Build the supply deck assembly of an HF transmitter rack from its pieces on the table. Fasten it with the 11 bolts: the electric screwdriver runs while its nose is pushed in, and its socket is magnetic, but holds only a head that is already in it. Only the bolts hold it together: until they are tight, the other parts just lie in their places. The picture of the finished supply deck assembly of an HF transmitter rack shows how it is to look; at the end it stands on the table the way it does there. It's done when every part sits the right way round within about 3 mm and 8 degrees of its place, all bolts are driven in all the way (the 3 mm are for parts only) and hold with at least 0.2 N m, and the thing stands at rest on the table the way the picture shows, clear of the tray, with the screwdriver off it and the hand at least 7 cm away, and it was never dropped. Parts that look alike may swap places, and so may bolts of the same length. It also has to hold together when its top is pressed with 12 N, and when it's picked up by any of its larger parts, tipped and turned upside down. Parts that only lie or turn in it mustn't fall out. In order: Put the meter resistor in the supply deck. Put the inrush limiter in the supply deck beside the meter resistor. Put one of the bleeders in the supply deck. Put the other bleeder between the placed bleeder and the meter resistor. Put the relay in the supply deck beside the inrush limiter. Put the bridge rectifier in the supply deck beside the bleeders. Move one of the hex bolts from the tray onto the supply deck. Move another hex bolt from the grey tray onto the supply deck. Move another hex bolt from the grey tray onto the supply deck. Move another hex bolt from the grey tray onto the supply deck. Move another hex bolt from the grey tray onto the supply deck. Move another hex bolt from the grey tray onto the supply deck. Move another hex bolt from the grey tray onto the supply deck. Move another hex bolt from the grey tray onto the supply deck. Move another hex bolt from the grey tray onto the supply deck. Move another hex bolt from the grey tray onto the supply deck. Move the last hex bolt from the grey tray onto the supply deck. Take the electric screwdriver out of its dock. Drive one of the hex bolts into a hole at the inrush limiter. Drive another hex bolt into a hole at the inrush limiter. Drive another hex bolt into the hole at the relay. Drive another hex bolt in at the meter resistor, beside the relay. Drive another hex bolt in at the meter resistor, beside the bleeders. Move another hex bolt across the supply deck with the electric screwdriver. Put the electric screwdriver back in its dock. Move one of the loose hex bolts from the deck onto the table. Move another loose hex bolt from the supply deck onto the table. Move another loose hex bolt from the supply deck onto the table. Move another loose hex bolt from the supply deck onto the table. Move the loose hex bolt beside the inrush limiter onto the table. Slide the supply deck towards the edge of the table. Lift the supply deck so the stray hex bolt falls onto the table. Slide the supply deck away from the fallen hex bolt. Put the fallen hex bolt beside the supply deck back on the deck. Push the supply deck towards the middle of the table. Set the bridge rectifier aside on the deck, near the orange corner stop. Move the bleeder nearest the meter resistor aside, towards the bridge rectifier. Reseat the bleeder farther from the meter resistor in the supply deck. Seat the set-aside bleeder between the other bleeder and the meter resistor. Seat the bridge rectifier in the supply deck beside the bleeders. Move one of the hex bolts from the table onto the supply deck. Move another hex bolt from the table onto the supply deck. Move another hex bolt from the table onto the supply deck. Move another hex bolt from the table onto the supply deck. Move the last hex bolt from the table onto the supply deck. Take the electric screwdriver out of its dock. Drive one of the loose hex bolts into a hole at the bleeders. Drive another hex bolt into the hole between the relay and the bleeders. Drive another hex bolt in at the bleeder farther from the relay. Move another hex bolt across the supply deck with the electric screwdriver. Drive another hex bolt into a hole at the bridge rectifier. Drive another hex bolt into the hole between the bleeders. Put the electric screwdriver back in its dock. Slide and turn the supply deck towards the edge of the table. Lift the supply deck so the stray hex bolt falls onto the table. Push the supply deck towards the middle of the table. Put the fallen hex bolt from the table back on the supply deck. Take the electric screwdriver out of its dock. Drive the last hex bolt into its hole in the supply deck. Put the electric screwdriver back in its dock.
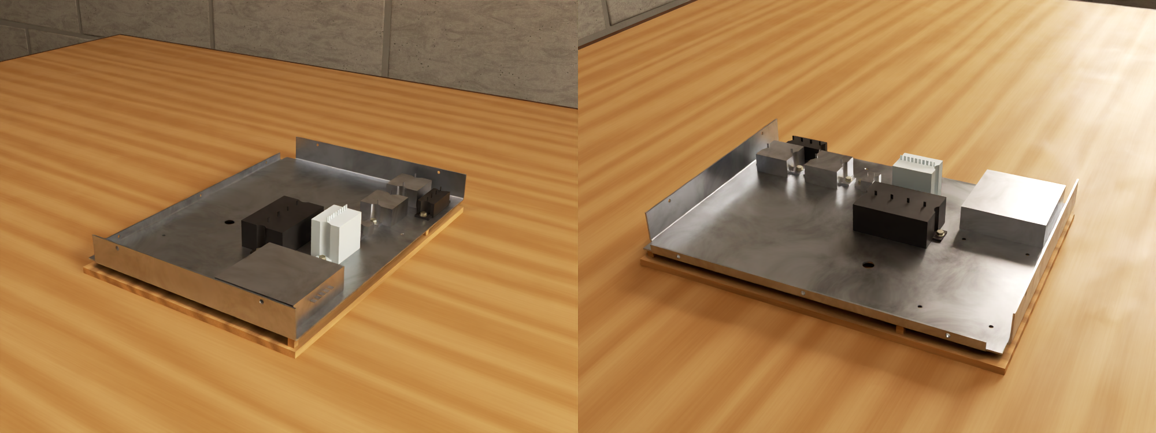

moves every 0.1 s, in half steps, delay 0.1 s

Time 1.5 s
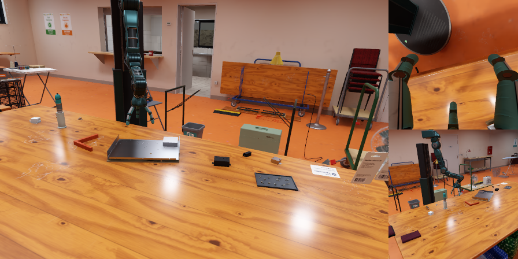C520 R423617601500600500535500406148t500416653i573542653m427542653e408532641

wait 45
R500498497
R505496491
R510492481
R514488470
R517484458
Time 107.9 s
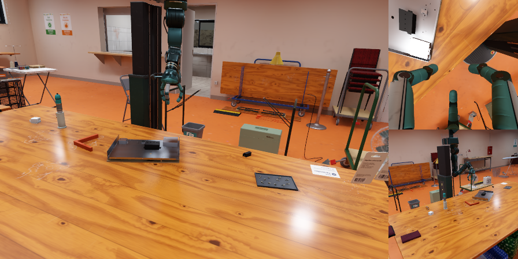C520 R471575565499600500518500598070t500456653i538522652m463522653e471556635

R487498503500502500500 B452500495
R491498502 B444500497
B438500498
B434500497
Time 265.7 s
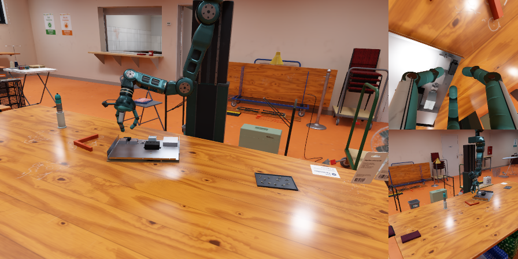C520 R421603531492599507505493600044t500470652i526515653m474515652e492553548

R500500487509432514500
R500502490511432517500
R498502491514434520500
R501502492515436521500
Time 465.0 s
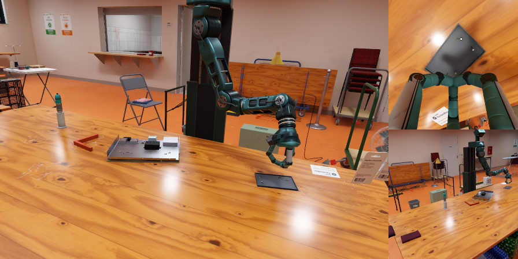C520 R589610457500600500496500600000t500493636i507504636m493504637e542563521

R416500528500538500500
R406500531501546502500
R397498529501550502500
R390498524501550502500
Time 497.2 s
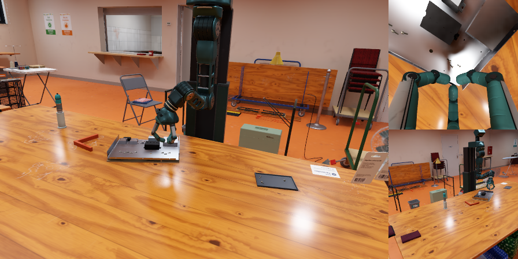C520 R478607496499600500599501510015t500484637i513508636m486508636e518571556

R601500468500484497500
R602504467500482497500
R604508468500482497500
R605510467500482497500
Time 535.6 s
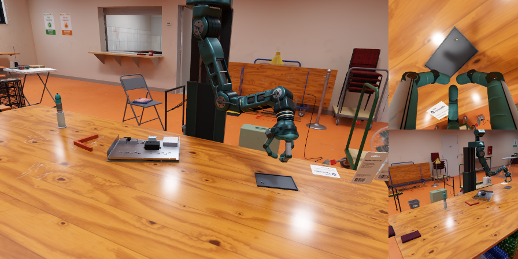C520 R588604458500600500499500600015t500484636i514508636m486508636e542563522

R476510484501570502500
R475510482501570502500
R473508481500570500500
R475508479500570500500
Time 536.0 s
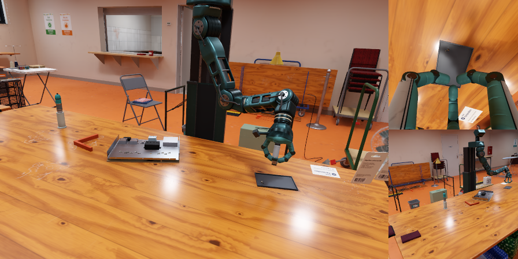C520 R583606455500600500547500588015t500484636i514508636m486508636e545560518

R475508479500570500500
R476508481500568503500
R476510484501566502500
R477508485500558500500
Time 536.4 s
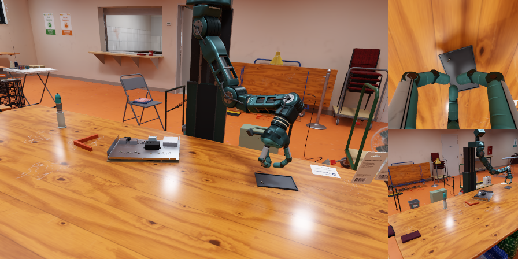C520 R577608450500600500584500554015t500484636i514508636m486508636e548555511

R481506487500548500500
R487504490500534500500
R493500495500522500500
R497500500500512500500
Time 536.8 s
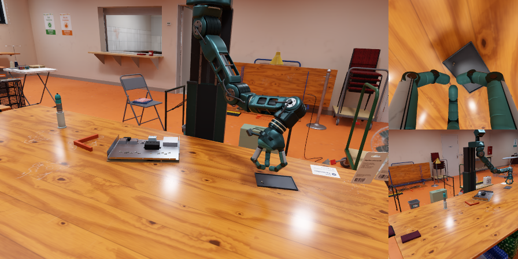C520 R574609448500600500597500525015t500484636i514508636m486508636e550551505

hold
R500500500
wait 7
R500502500
R500508500498498501500
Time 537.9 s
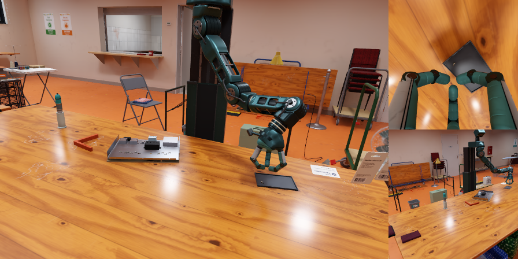C520 R573609448500600500598500521015t500484636i514508636m486508636e550550504

R500520500497498503500
R501532502496496501500
R503540500494496502500
R503544500494496502500
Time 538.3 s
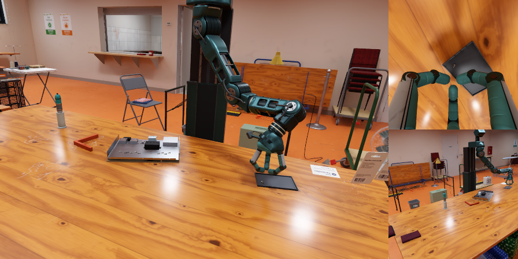C520 R574613448499600498597501523015t500484636i514508636m486508636e550551505

R503542500494496502500
R503538500496496501500
R503530500
R500522500497498500500
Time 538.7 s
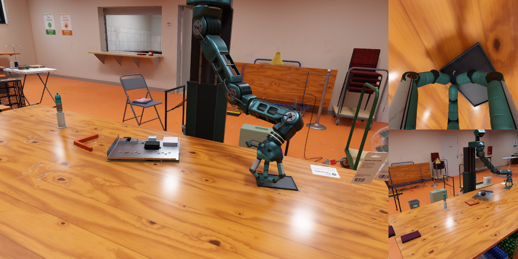C520 R574622448497600495597504526015t500484636i514508636m486508636e551551505

R499518498
R497514500
R500506500m500500501
R500506500
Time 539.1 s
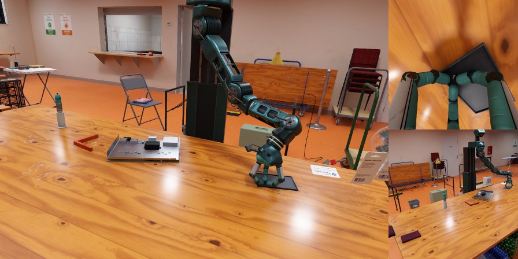C520 R574626448498600493596504527014t500484636i514508636m487507635e552550505

Rt500505501i496498501m502499502
Rt500505500m502499502
R498506501503498500500t500505500i496498500m502499502
Rt500505500i496497500m503498502
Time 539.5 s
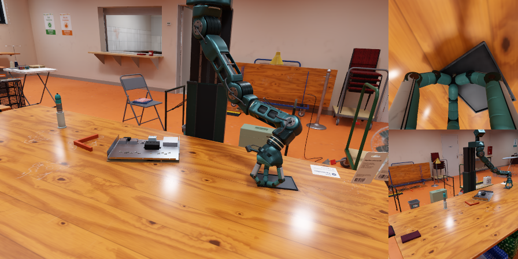C520 R575626447498600493596504527009t500488637i511506637m489506635e552550505

R495506504501498502500t500505500i496497500
R497506505501498502500t500505500i496498500m503499502
R497506503500498500500i496498500m503498501
R497506503m504498500
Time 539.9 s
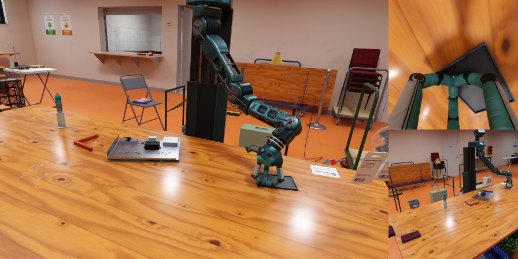C520 R575626447498600493596504528000t500492637i507504637m492505636e552550505

Rt500503498i496498498m503498498
Rt500506496i494496495m506497495
Rt500507495i492495494m508496494
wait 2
R497504503
R496502501
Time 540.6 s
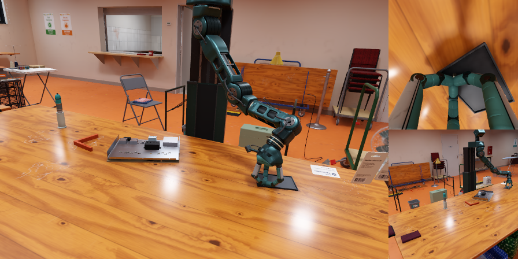C520 R575626448498600493596504529000t500494637i507504637m492504637e552550505

R497494500
R497482500503500500500
R499466498504500499500
R499452498506500498500
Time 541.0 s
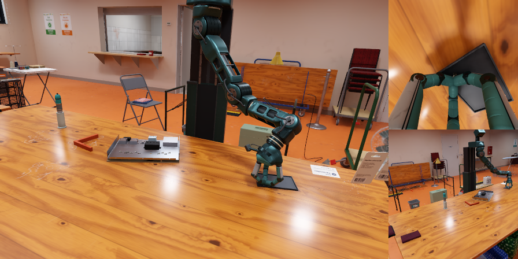C520 R574624448498600494596504529000t500494637i507504637m492504637e551551506

R502446499507500499500
R502446499507502499500
R500458497506502501500
R499474498504500499500
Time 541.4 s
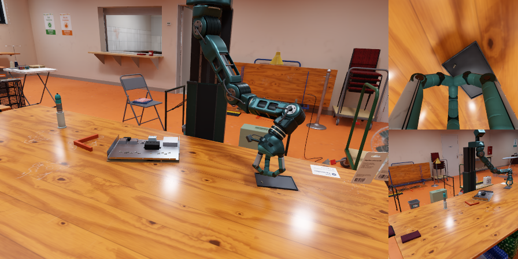C520 R574613447499600498596501528000t500494637i507504637m492504637e550551505

R500486500
hold
hold
hold
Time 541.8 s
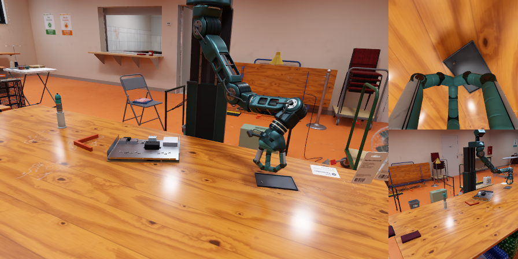C520 R574610447500600500596500528000t500494637i507504637m492504637e550550504

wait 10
R498502501
R500508503498502501500
R498518504t500505496i493496495m506496495
R498530504496504501500t500499498i499499497m501499497
R497538505493506501500t500493499i505503499m496502499
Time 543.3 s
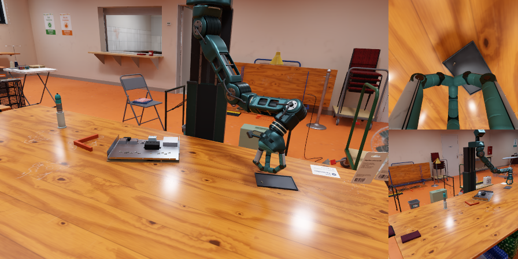C520 R574612448499600499596501527000t500494637i507504637m492504637e550551505

R498544504493506501500t500491500i507504500m494503500
R500542503494504502500t500493500
R500536500496504501500
R498528501
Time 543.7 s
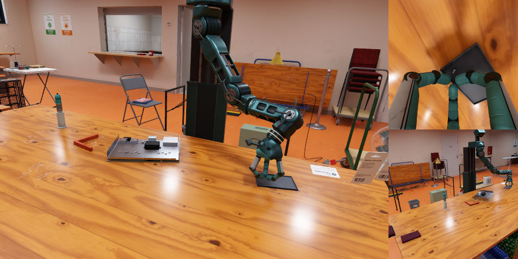C520 R574620449498600495597503524013t500485637i512507636m488507636e551551506

R498522501
R498516501
R498510501
R498506501
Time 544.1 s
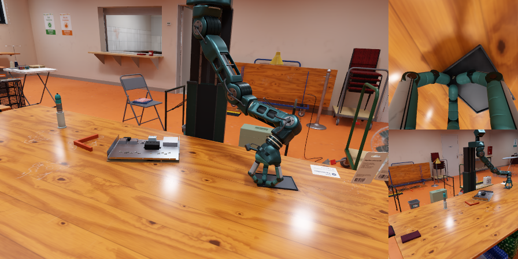C520 R573625449498600494597504523015t500484636i514508637m487508637e551551505

hold
R498504501t500505500i496498500m504498500
R498506501500498500500
Rt500505500m504498500
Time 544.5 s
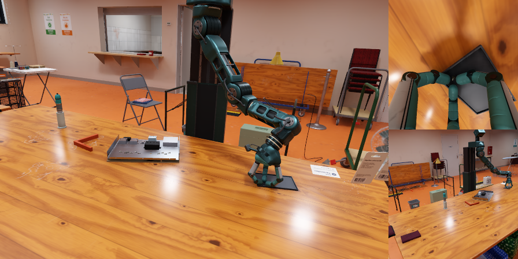C520 R573626449498600494597503523013t500485636i513507636m487507636e551551505

R500502500501498502500t500504500i497498501m504498500
R500502500501496502500t500504500i497498501m504498500
Rt500504500i497498501m504498500
R498504501t500499500i500500501m501500500
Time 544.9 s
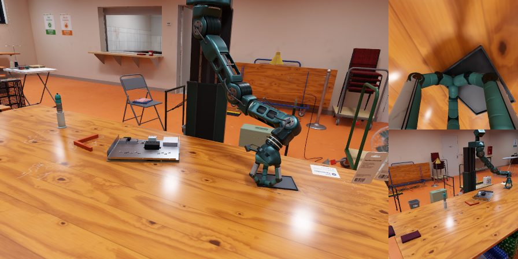C520 R574626449498600494597504525002t500491636i508505636m492504636e551551505

Rt500501498i498499498m503498497
Rt500503497i497498497m504498496
Rt500503498
hold
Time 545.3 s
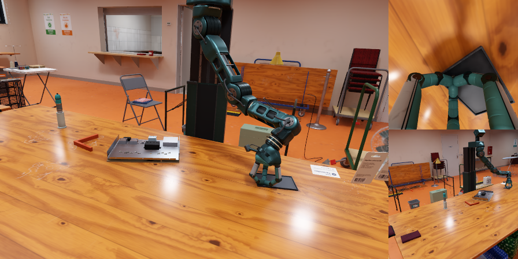C520 R574626449498600494597504525000t500491636i507504635m493504636e551551506

hold
hold
hold
R497500500
R499492498
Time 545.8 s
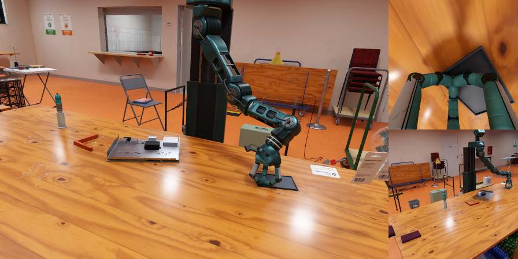C520 R574626449498600494597504525000t500491636i507504635m493504636e551551506

R499480498
R500466500502500499500
R498452501506500498500
R500446500509500498500
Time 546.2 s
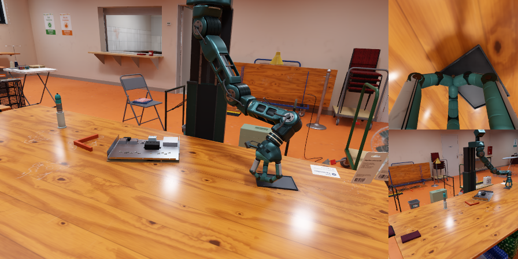C520 R573621449498600495597503525000t500491636i507504635m493504636e550552506

R502448499507500499500
R502458499504502499500
R499470498504502499500
R498484501
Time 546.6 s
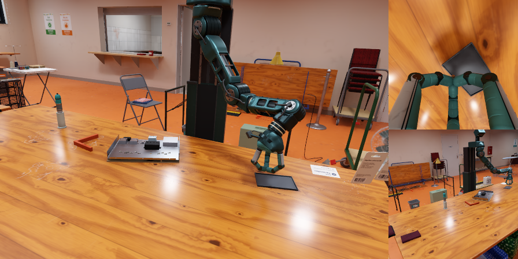C520 R573611449499600499597501524000t500491636i507504635m493504636e550552506

R500494500
hold
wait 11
R497500500
R489498499495504497500
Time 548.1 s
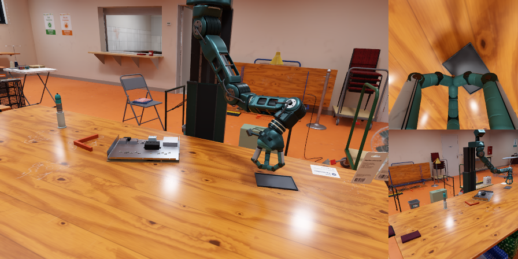C520 R573610449499600500597500524000t500491636i507504635m493504636e550551505

R479496499486508493500
R462492501479516487500
R447490502471524480500
R431492508467534473500
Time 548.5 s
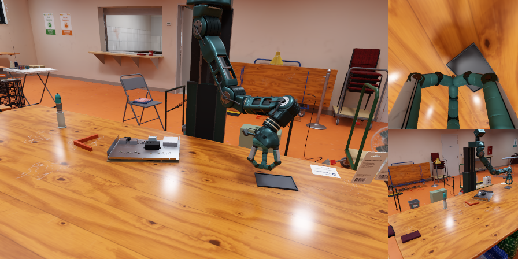C520 R569609448504600491598497519000t500491636i507504635m493504636e544557510

R422492516468542467500
R425492523472548463500
R434494524478552461500
R444496523484552459500i497498498
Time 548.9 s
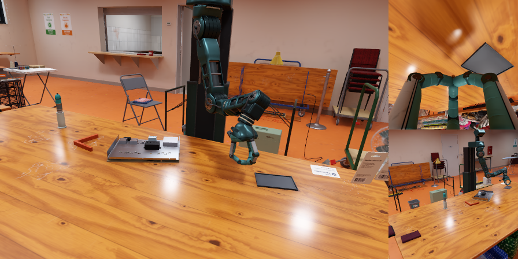C520 R555607451520592465597476493000t500491636i507504635m493504636e529567525

R450498524488554458500
R455498521492556460500
R461498519498556460500
R466500518501558460500
